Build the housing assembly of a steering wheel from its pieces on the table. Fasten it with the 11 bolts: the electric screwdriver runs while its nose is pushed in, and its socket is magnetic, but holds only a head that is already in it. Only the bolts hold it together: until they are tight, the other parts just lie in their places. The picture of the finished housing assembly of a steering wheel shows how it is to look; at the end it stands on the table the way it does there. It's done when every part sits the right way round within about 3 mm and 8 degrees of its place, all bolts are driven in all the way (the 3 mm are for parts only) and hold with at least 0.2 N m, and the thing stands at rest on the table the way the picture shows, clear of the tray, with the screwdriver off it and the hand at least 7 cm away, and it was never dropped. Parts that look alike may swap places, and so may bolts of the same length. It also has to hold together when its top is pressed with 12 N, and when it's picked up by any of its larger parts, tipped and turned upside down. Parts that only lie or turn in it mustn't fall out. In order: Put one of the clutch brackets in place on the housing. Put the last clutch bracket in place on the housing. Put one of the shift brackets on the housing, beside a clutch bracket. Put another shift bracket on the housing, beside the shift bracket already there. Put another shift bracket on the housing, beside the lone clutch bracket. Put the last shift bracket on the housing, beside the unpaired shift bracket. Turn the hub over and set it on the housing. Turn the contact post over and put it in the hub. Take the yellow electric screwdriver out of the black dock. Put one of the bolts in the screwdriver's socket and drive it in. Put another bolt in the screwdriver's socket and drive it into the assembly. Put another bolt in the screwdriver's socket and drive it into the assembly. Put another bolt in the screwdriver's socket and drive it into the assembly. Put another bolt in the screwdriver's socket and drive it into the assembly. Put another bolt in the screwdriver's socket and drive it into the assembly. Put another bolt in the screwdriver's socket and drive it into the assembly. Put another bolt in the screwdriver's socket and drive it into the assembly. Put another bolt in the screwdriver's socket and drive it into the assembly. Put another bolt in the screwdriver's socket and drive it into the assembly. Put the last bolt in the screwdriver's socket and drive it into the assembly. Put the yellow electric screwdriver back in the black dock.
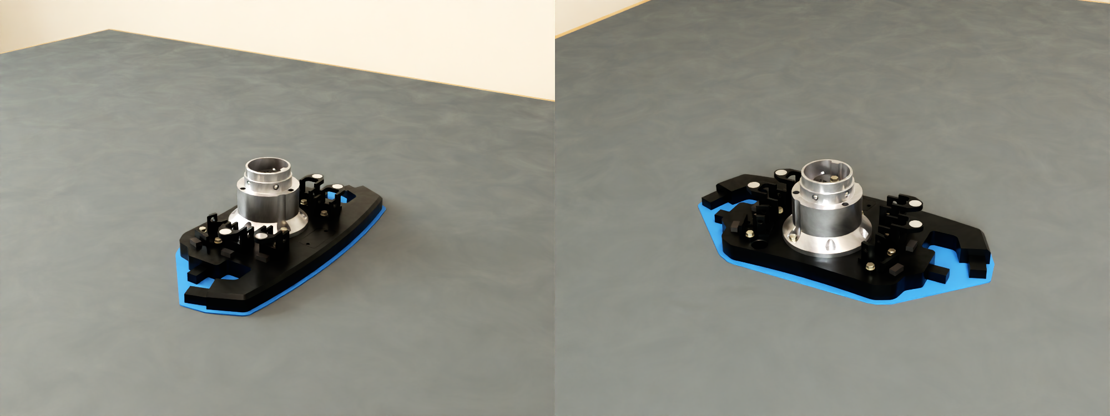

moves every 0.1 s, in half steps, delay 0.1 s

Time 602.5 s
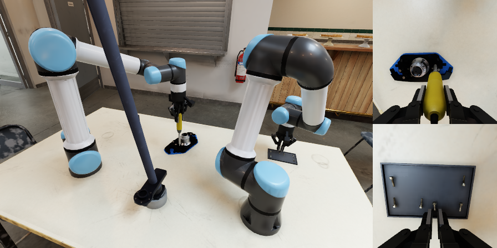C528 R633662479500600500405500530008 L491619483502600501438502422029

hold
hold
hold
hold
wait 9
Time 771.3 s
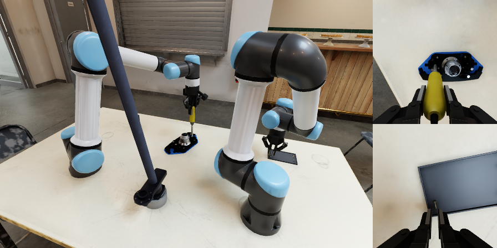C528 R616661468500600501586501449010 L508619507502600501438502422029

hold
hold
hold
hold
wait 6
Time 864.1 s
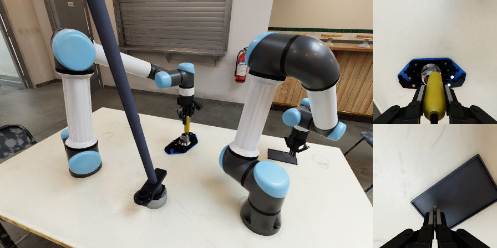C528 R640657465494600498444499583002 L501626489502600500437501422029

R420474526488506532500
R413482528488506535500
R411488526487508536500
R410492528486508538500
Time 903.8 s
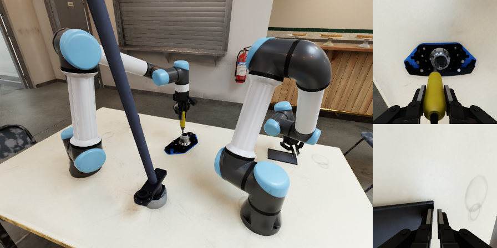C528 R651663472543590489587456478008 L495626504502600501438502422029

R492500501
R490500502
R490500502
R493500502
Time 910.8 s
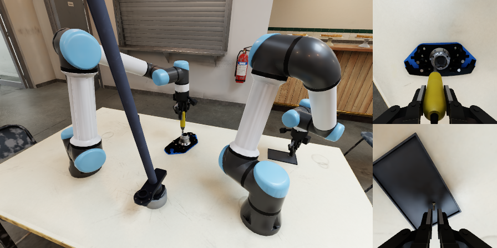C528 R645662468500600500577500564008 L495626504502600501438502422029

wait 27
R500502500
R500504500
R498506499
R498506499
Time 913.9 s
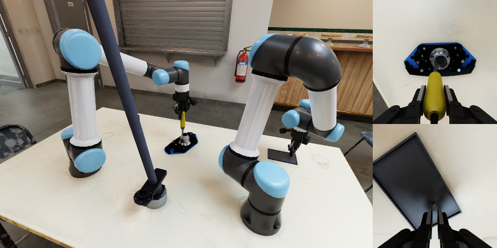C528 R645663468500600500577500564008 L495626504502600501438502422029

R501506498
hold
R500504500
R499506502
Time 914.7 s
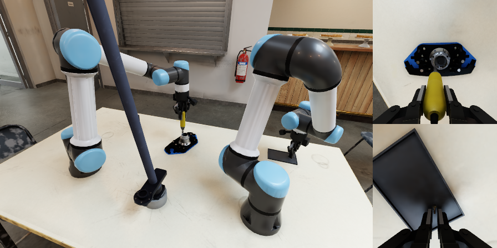C528 R645665468500600500577500564008 L495626504502600501438502422029

R500506500
R500506500
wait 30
R500504500
R500502503
hold
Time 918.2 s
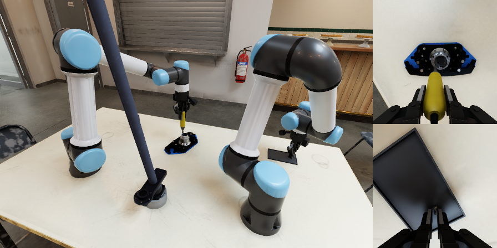C528 R645665468500600500577500564008 L495626504502600501438502422029

hold
hold
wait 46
R500502500500500500497
hold
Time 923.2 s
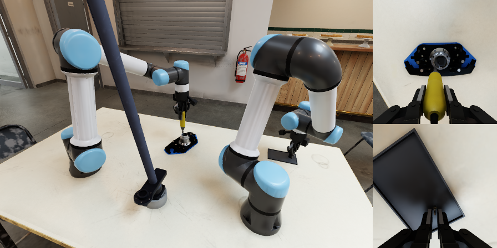C528 R645665468500600500577500564008 L495626504502600501438502422029

hold
hold
hold
R500490500
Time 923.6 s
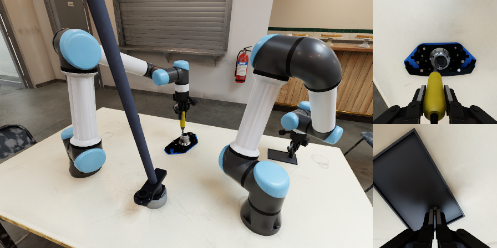C528 R645665468500600500577500564002 L495626504502600501438502422029

R500474500
R490460502499496504500
R476456506497490513500
R455462512495482522500
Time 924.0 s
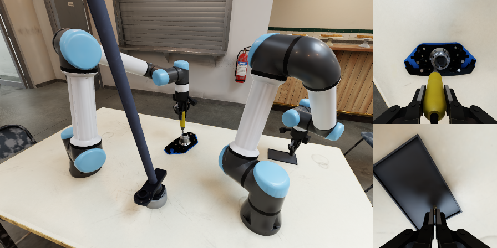C528 R644661468499600500576501565002 L495626504502600501438502422029

R436470516494476529500
R423480518494472532500
R418488519494472534500
R419494520496474536500
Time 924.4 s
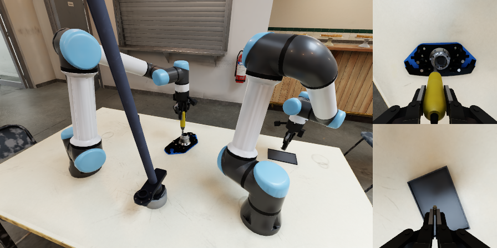C528 R629653472478597493560519577002 L495626504502600501438502422029

R418494524499474538500
R419496523500474537500
R418498519501474538500
R418500519503476539500 L497500503
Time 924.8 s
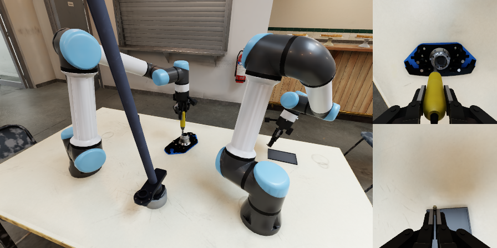C528 R611652476456589485537533587002 L495626504502600501438502422029

R417502523504476541500 L495486506
R417502523506478539500 L505468507
R418502522507480541500 L523446507
R418502522510480540500 L549434495
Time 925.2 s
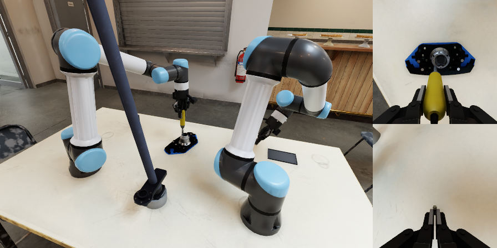C528 R593652481436574478511537592002 L496621505503600501438502422029

R417502523510482540500 L571434485
R418502522510484540500 L581442480
R416502520512484542500 L589448476
R418502519512488542500 L593458475
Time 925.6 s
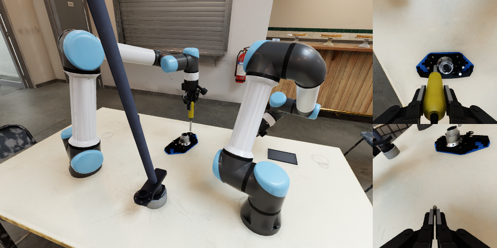C528 R575652486421555473488529595002 L511607501502600501438502422029

R416502520513490543500 L597464473
R418502522514490541500 L596474472
R419502523514490541500 L594484473
R431500519513494537500 L578502480
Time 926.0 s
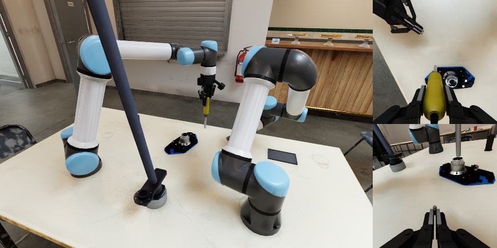C528 R557652490410532470473514595002 L532601495502600501438502422029

R446498514511498530500 L554522486
R465496510509498521500 L528526492
R476498506504500514500 L508522499
R488500505 L499512502
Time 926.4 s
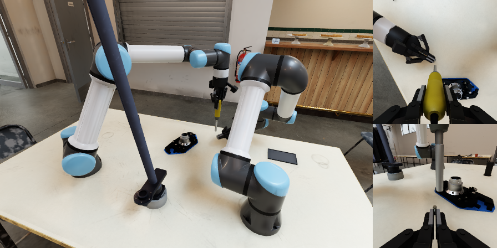C528 R547652493407518468468502595002 L542604492502600501438502422029

R496500502500500503500
hold
hold
hold
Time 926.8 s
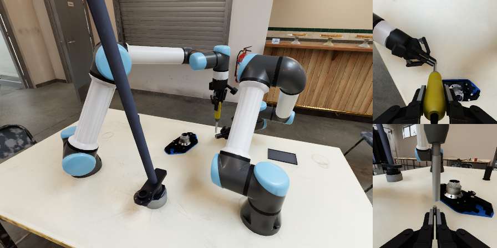C528 R546652493406515469468500595002 L542606493502600501438502422029

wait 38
L501504498
L504512495
L501516496
L497516497
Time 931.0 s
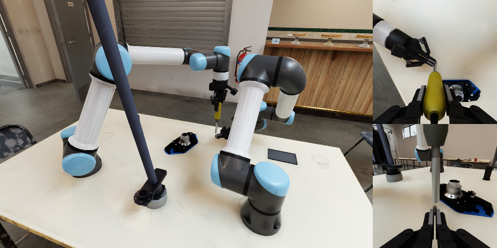C528 R546652493406515469468500595002 L543608492502600501438502422029

L500510500
L505502504
L505502504
L504500501
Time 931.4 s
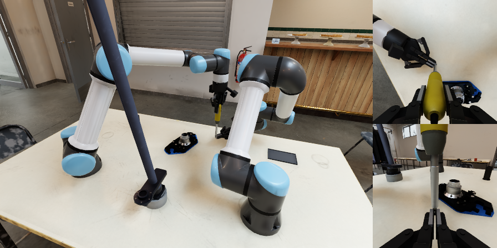C528 R546652493406515469468500595002 L543609492502600500438502422029

L503500497
L500500494
L494500498
L493500502
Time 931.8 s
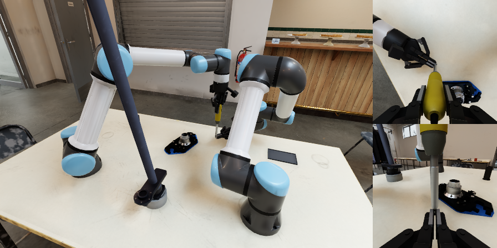C528 R546652493406515469468500595002 L543609492502600501438502422029

L496500502499500502500
L502500501
hold
hold
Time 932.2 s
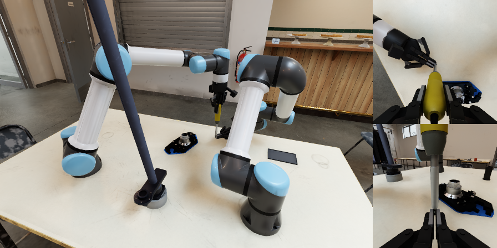C528 R546652493406515469468500595002 L543609492502600501438502422029

hold
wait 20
L500500500500496500500
L500500500500480500500
L500500500502462501500
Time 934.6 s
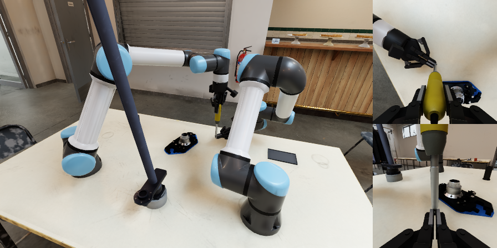C528 R546652493406515469468500595002 L543609492502600501441502420029

L501500498502456501500
L502500501500456500500
L502500501500460500500
L500500500500472500500
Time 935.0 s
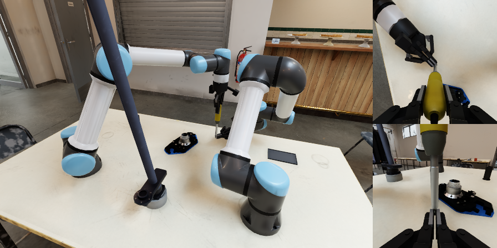C528 R546652493406515469468500595002 L543609492502600501469502405029

L498500499500504500500
L498500499500532500500
L500500500500544500500
L500500500500546500500
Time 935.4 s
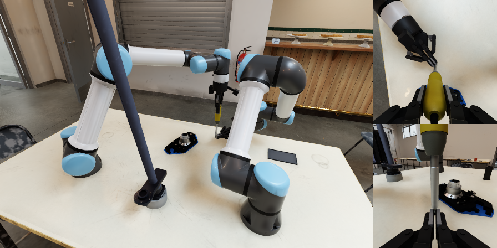C528 R546652493406515469468500595002 L543609492502600501462502408029

L500500500500546500500
L500500500500546500500
L502500501500544500500
L502500501500546500500
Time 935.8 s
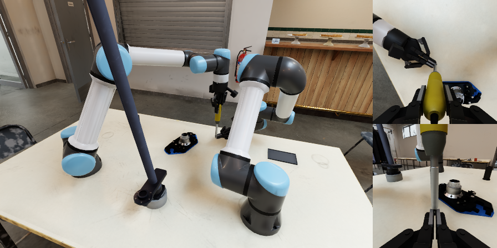C528 R546652493406515469468500595002 L543609492502600501432502427029

L500500500500546500500
L500500500500546500500
L498500499500544500500
L498500499500544500500
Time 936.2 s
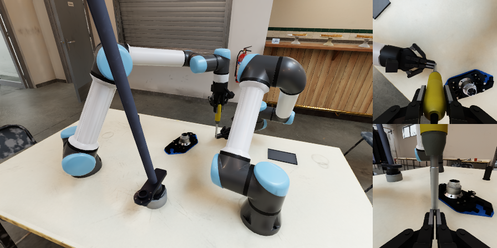C528 R546652493406515469468500595002 L543609492502600500413502451029

L500500500500540500500
L500500500500528500500
L500500500500500500500
L500502500500478500500
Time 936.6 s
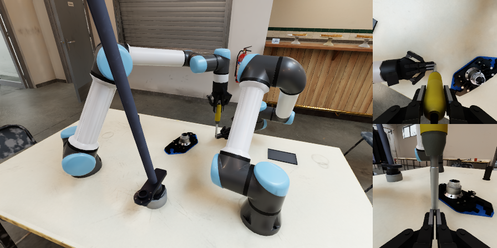C528 R546652493406515469468500595002 L543610492502600500403502478029

hold
L500504500500498500500
hold
hold
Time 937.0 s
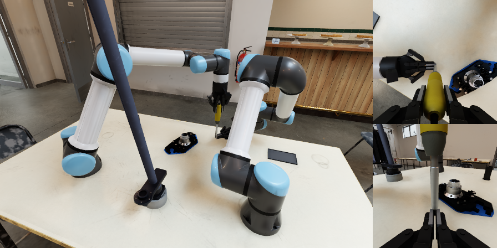C528 R546652493406515469468500595002 L543610492502600500405502470029

hold
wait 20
L500502500500506500500
L502502501500522500500
L502502501500538500500
